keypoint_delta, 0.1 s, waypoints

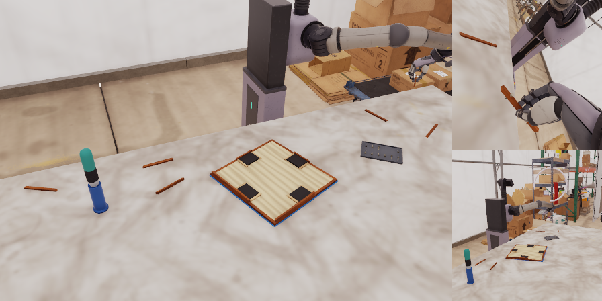R 838 819 1572, 0 100 1, -92 -1 39, 2, tips 13 33 104, 20 48 106, 5 48 105, -8 35 48. Base. Camera 914, 0 61 79, 100 0 0

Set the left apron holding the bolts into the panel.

R506500481493500499507500504t501508497i499496499m499497499r500499501 B500500500
